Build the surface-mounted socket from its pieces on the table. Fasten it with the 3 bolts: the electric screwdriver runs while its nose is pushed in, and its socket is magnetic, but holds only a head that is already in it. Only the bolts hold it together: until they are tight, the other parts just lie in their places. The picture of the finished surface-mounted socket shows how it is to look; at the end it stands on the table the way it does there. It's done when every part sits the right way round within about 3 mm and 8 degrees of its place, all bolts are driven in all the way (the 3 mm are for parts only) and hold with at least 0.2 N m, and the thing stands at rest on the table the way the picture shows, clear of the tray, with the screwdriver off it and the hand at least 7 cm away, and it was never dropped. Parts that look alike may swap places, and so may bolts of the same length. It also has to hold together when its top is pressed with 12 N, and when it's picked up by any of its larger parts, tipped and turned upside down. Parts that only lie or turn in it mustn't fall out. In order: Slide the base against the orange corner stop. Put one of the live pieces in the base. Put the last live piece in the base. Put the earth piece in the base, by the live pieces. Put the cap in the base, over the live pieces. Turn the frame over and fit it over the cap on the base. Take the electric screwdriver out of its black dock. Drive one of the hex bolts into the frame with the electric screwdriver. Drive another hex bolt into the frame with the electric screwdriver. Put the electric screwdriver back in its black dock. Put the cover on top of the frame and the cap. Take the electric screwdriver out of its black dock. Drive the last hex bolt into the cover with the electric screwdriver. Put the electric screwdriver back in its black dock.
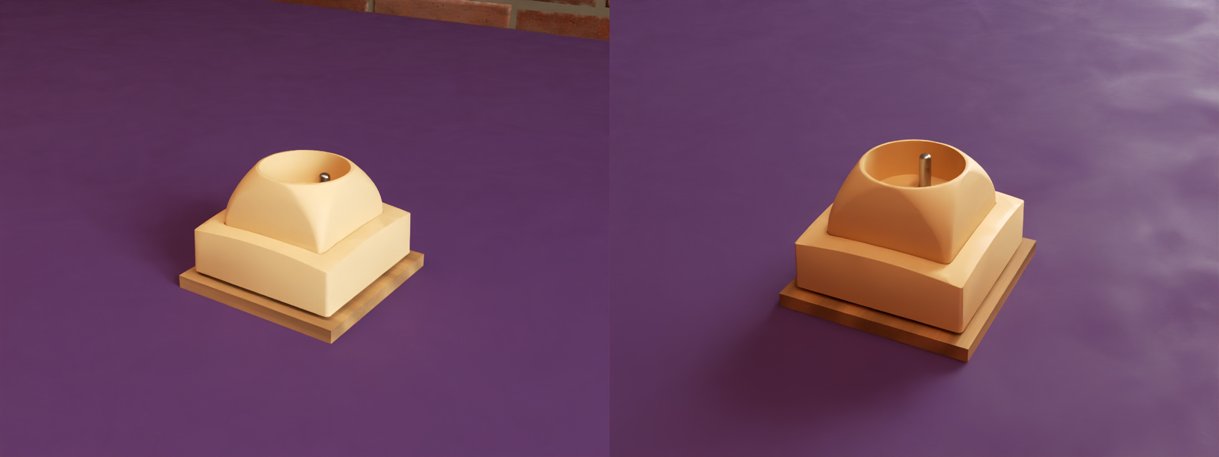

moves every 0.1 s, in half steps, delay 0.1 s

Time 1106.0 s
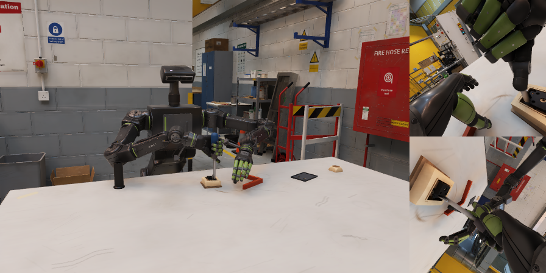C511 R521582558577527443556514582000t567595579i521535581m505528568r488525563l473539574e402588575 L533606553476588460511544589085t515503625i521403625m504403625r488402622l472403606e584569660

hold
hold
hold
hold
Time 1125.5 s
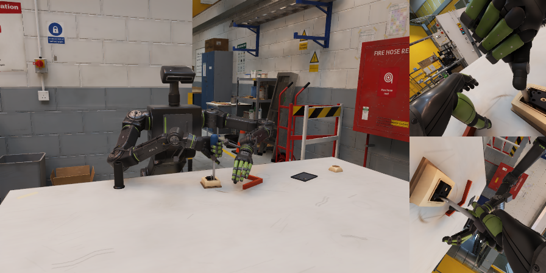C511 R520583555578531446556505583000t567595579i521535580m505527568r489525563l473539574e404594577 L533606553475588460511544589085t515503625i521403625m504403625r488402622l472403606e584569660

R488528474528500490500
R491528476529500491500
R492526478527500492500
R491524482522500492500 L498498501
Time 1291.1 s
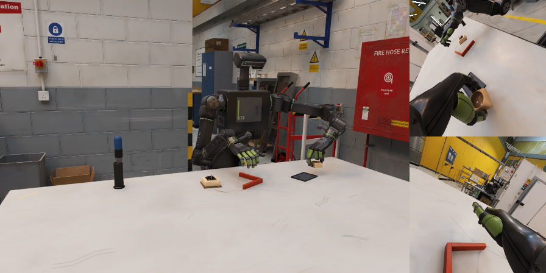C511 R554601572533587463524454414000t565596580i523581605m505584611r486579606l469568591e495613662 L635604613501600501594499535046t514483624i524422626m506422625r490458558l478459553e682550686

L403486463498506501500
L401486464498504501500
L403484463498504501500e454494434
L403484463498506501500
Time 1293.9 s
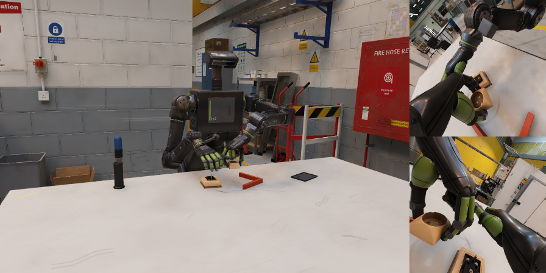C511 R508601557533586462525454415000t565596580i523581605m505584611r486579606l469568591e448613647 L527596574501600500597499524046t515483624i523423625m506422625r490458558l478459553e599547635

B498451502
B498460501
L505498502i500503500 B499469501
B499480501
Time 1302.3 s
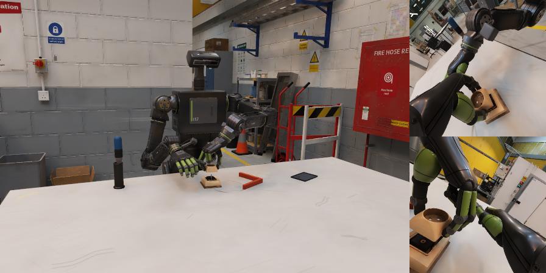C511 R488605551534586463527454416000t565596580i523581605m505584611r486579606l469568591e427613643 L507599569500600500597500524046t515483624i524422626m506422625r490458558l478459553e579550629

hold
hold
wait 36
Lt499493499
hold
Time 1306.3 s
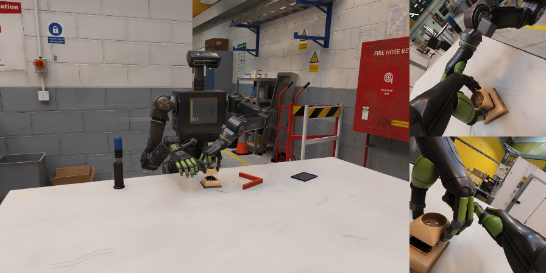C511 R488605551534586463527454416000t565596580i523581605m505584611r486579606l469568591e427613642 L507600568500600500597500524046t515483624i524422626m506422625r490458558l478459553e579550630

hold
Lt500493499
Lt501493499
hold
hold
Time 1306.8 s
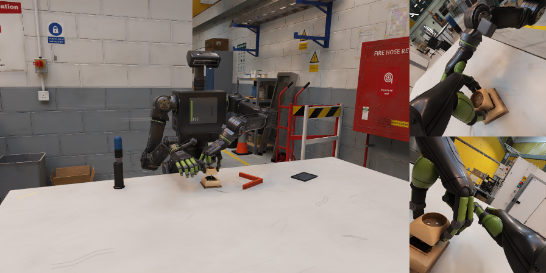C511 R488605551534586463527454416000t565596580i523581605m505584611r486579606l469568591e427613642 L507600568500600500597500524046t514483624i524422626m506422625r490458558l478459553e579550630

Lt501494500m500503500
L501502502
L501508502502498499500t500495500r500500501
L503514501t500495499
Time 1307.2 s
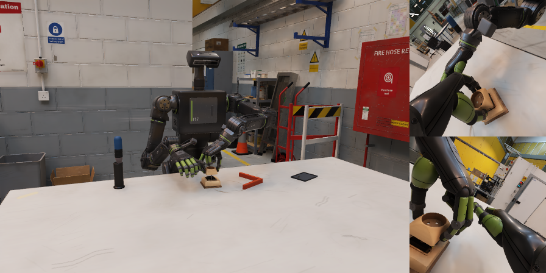C511 R488605551534586463527454416000t565596580i523581605m505584611r486579606l469568591e427613642 L507601568500600500597500524046t515483625i524422626m506422626r490458558l478459553e578550629

L503516503502498499500m500502499l501500501
L501518504r500500501
L501516502i500502499
L501512502l500501501
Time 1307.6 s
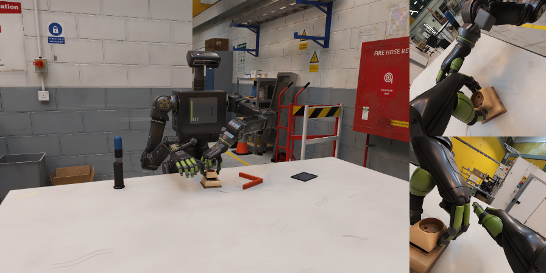C511 R488605551534586463527454416000t565596580i523581605m505584611r486579606l469568591e427613642 L507605569500600502597499526046t515483624i524422626m506422625r490458559l479459554e578553630

L501506502i500502500
L501504502
L501502502
L501500502500496500500
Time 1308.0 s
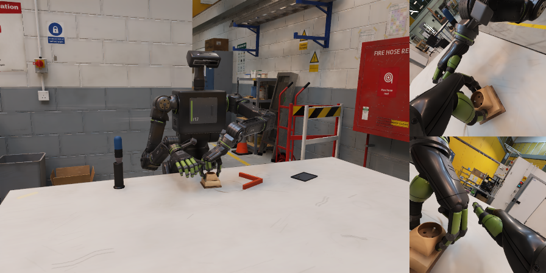C511 R488605551534586463527454416000t565596580i523581605m505584611r486579606l469568591e427613642 L507607568500600502597499526046t515483624i524422625m506422625r490458560l479460555e578553630

L503500501500494500500
L503500501500500500500
L503500503500506500500r500500501
L501500504500508500500t500496500
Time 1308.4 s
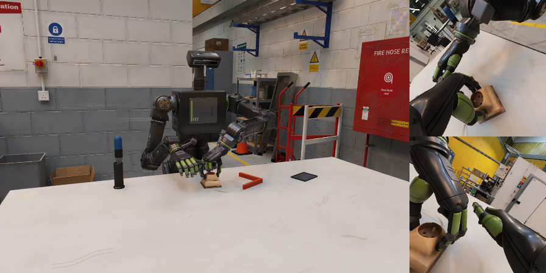C511 R488605551534586463527454416000t565596580i523581605m505584611r486579606l469568591e427613642 L507607568500600502596499526046t515483624i524422626m506422625r490458560l479460555e578554630

L500500504500508500500
L497498503500502500500m500503500
L498498501500496500500t500496500i500502500
L500500500500498500500
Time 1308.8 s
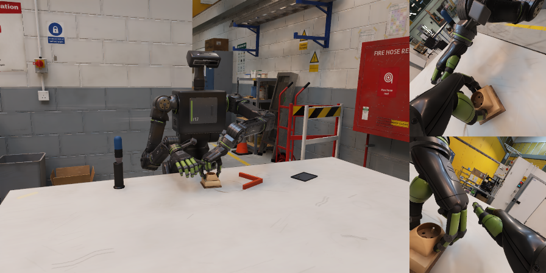C511 R488605551534586463527454416000t565596580i523581605m505584611r486579606l469568591e427613642 L507607569500600502597499524045t515483624i524423625m506423625r490458561l478460555e577554629

L502500499500502500500
L503502503500498500500i500503499m500503499
L502502506500492500500
L500504506i500503500
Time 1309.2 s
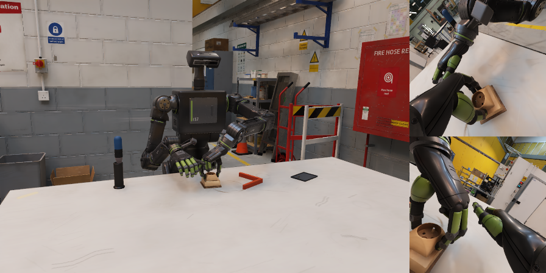C511 R488605551534586463527454416000t565596580i523581605m505584611r486579606l469568591e427613642 L508606568500600502597499525043t514481625i524424625m506424625r490458561l478460555e578554630

Lt501496499m500502500
L501502502500504500500
L500502500500506500500
L501502502
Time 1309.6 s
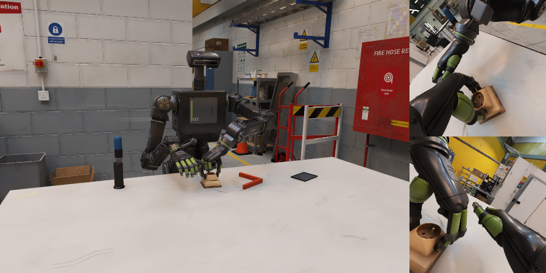C511 R488605551534586463527454416000t565596580i523581605m505584611r486579606l469568591e427613642 L507607569500600502597499525043t515482624i524424626m506424625r490458561l478460555e577554630

L501502504500500500500
L503502501500498500500
Le502494499
L501500502
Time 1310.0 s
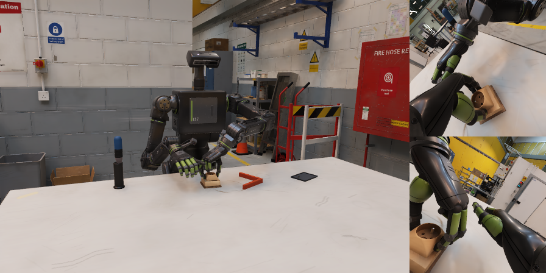C511 R488605551534586463527454416000t565596580i523581605m505584611r486579606l469568591e427614642 L507607568500600502597499525042t515481624i524424626m506424625r490458561l478460555e577553629

hold
Lt500497500i500501500l501500501
Lt500499500i500500499m500501500r500501501
Lt500502500i500498500m500498500r500501502l500500502
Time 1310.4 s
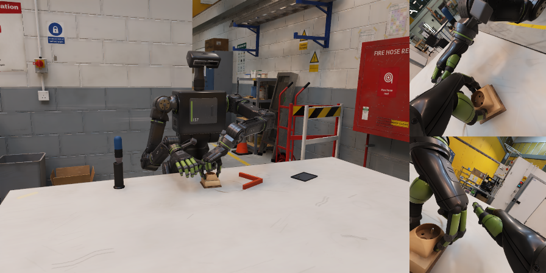C511 R488605551534586463527454416000t565596580i523581605m505584611r486579606l469568591e427614642 L507607568500600502597499525042t515481624i524424626m506424625r490458561l479460555e577553629

Lt500504500i500496500m500495500
Lt500506500i500493500m500493500
Lt500509500i500491500m500492500r500500502l500501502
Lm500494500r500500502
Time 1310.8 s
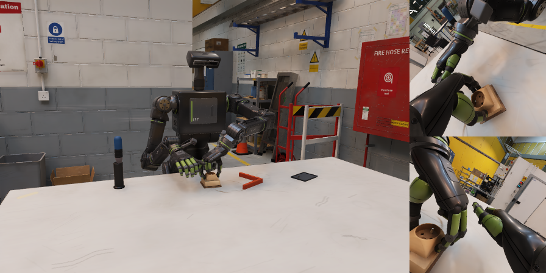C511 R488605551534586463527454416000t565596580i523581605m505584611r486579606l469568591e427614642 L507607568500600502597499525053t515486624i524419625m506419625r490459563l478460557e577553629

Li500497500r500500502
Lr500500502l501500501
hold
hold
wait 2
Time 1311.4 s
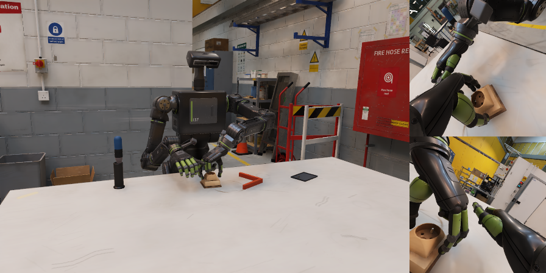C511 R488605551534586463527454416000t565596580i523581605m505584611r486579606l469568591e427614642 L507607568500600502597499525064t515493624i524414625m506414625r490460566l479461559e577553629

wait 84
Lt500494500i500505500m500505500
hold
Lt500494500i500505500m500505500
Lt500499500i500501500m500501500
Lt500496500i500502500m500502500r500500498l500500499
Lt500496500i500502500m500502500r500500497l500500498
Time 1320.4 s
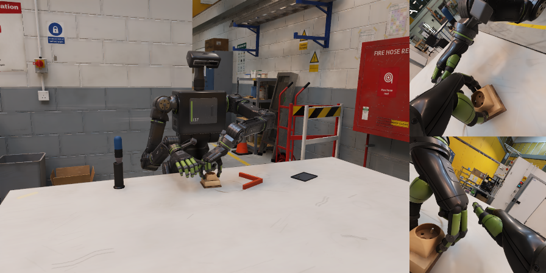C511 R488605551534586463527454416000t565596580i523581605m505584611r486579606l469568591e427614642 L507607568500600502597499525052t515487624i524419625m506419625r490460566l479461559e577553629

hold
Lt500497500i500503500m500502500r500500497l500500498
Lt500497500m500503500l500499498
Li500503500r500499498
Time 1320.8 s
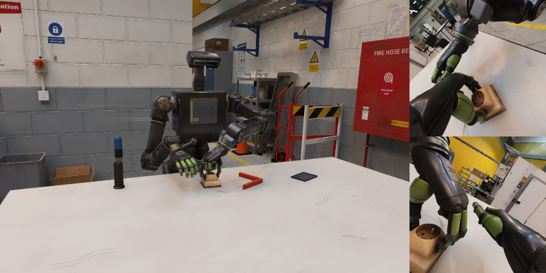C511 R488605551534586463527454416000t565596580i523581605m505584611r486579606l469568591e427614642 L507607568500600502597499525046t515483624i524422625m506422625r490459562l479460556e577553629

Lt500497500m500503500
Lt500496500i500503500
Ll500500499
L501498504t500496500i500503500m500503500
hold
Ll501500500
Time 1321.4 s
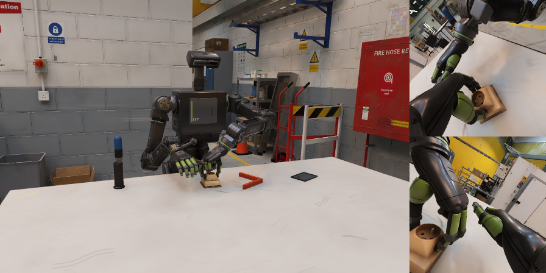C511 R488605551534586463527454416000t565596580i523581605m505584611r486579606l469568591e427614642 L507607569500600502597499525042t515481625i524424626m506424625r491459561l478460555e578553629

Lt500497500l501500501
L501498502500498500500r499501501l501500502
L502498499500494500500r499501502
Lt500497499
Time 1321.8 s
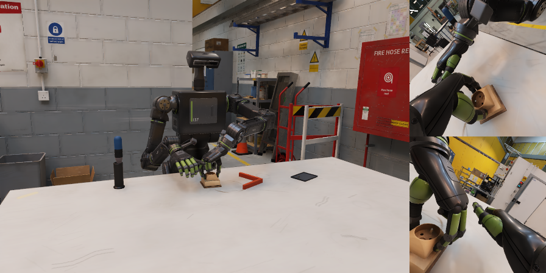C511 R488605551534586463527454416000t565596580i523581605m505584611r486579606l469568591e427614642 L507607568500600502596499527042t515482625i524425626m506425626r490460562l479460556e578553630

L503498503498504501500r500500502l500500501
L500498506498508501500t500498500i500501500m500501500
L500500504500508500500t500497500i500502500m500502500
L499500503t500498500i500501500m500501500l501500501
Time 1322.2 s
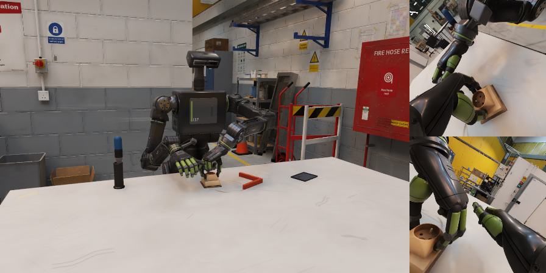C511 R488605551534586463527454416000t565596580i523581605m505584611r486579606l469568591e427614642 L507606569500600502597500524044t515483625i524424626m506424626r490460564l478460557e578553629

L498502501500498500500
L500502500
L502502499500502500500
L503502501500500500500
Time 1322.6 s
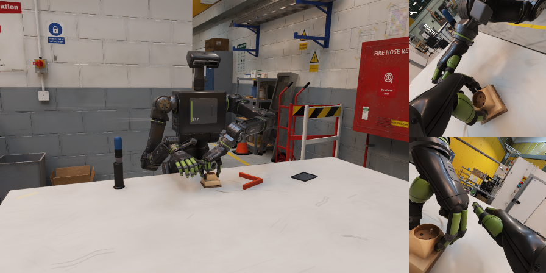C511 R488605551534586463527454416000t565596580i523581605m505584611r486579606l469568591e427614642 L507607568500600502597499524043t515483625i524424626m506424626r490460564l479460558e577553629

L501498504500492500500t500496499i500503499m500503499
Lt500497499i500501499m500501499
L501500504t500496500
L501500502500502500500t500496500i499501500m500501500l500500499
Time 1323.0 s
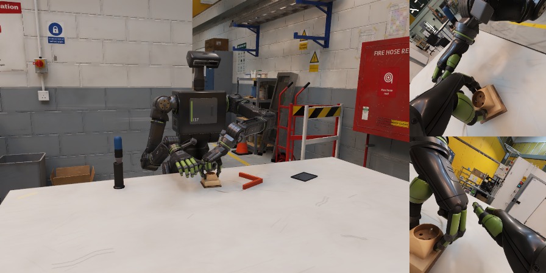C511 R488605551534586463527454416000t565596580i523581605m505584611r486579606l469568591e427614642 L507607568500600502596499527044t515483624i524424625m506424625r490460564l479460558e578553630

L501500502500506500500t500494500i499503500m500503500r500500498l500500498
Lr500499498
L501502502500500500500t500493500i500504500m500505500r500499498l501500498
Lt501493499i500504500r500499498
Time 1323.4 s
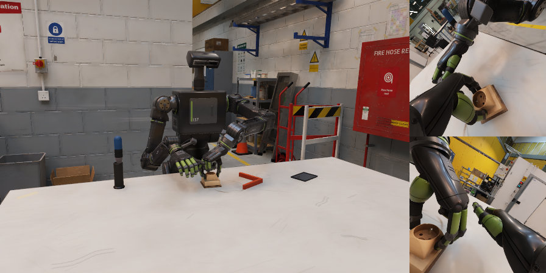C511 R488605551534586463527454416000t565596580i523581605m505584611r486579606l469568591e427614642 L507607568500600502597499525043t515483625i523425625m507425625r490459562l478460556e577553629

Lm500504499
Lt500494499i500503500m500503499
Lt500497500i500500499m500500499
Lt500498500r500501501l500500501
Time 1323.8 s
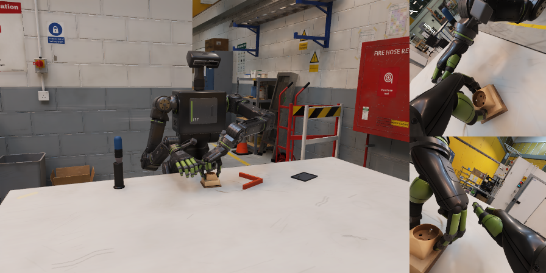C511 R488605551534587463527454416000t565596580i523581605m505584611r486579606l469568591e427614642 L507607568500600502597499525041t515482624i524426625m507426625r490459561l479460555e577553629

Li500499500
Lt500499500r500500501
Lt500503500i500497501m500497501
Lt500510500i500490500m500490501r500500501l500500501
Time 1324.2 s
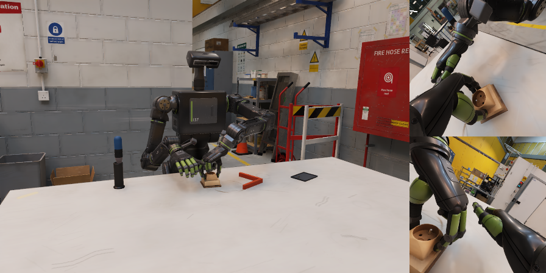C511 R488605551534586463527454416000t565596580i523581605m505584611r486579606l469568591e427614642 L507607568500600502597499525044t515483625i524424626m507424625r490459562l479460556e577553629

Lt500510500i500490500m500489500r500500503l500501502
Lt500507500r500501503l500501502
Ll500500502
Lr500500501
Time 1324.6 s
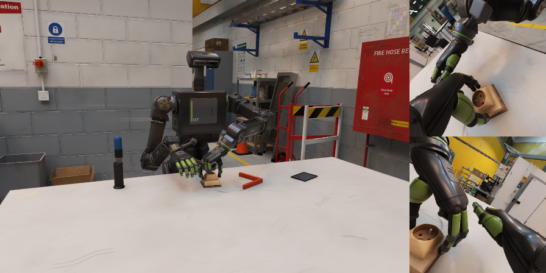C511 R488605551534586463527454416000t565596580i523581605m505584611r486579606l469568591e427614642 L507607568500600502597499525064t515493625i524414626m507413625r490460565l478461559e577554630

Lr500500501
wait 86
Lt500496500i500504500m500505500
hold
Lt500496500i500504500m500505500
Lt500496500i500505500m500505500
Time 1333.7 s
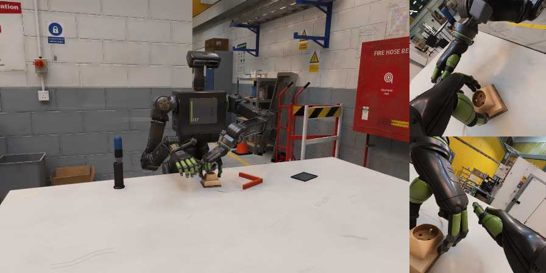C511 R488605551534586463527454416000t565596580i523581605m505584611r486579606l469568591e427614642 L507607568500600502597499525057t515490625i524417626m507418625r490460566l478461559e577553630

Lt500496500
Lt500501500i500501500m499500500
Lt500496500i500502500m500502500r500500499l501500499
Lm500502500r500500497l501500498
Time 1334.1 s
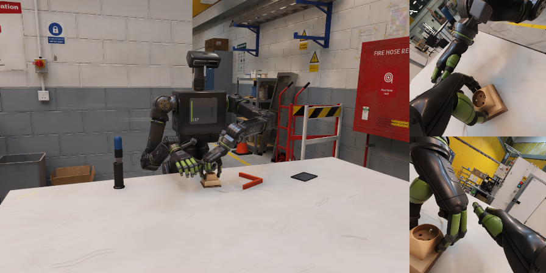C511 R488605551534586463527454416000t565596580i523581605m505584611r486579606l469568591e427614642 L507607568500600502597499525051t515487625i524421626m506421625r490460566l479461559e577553630

Ll500500497
Lt500496500i500503500m500503500r500500497
Ll500500498
Lt500496500m500503500r500499498
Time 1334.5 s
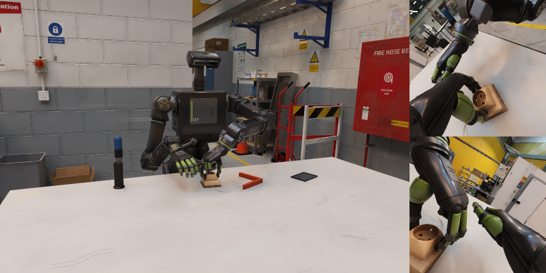C511 R488605551534586463527454416000t565596580i523581605m505584611r486579606l469568591e427614642 L507607568500600502597499525045t515484625i524423626m506423625r490460562l478460556e577553629

Lt500496499i500503499m500503499
Lt500496499
Li500503500m500503500
Lt500496500
L503498501500496500500
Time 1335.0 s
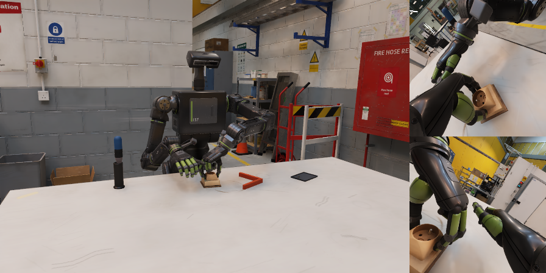C511 R488605551534586463527454416000t565596580i523581605m505584611r486579606l469568591e427614642 L507607568500600502597499525042t515482624i524426625m506426625r491459561l478460555e577553629

L503498501500494500500t500496500
Li500501500m500501500
L501500504500504500500t500497500i500502500m500502500
L501500504500508500500r499500501l501500501
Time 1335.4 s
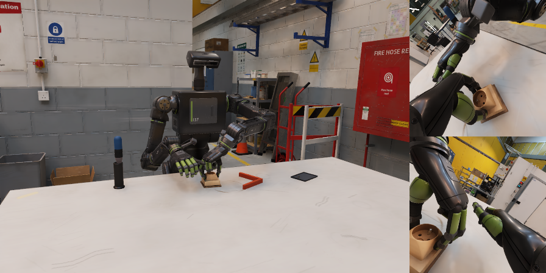C511 R488605551534586463527454416000t565596580i523581605m505584611r486579606l469568591e427614642 L508607568500600502596499526043t515483625i524425626m507425625r491459561l478460555e578553630

L500500504500510500500i500500499m500501500
L499500503500504500500t500497499r500500502
L498500501500496500500i500502499m500503499l501500501
Li500502500
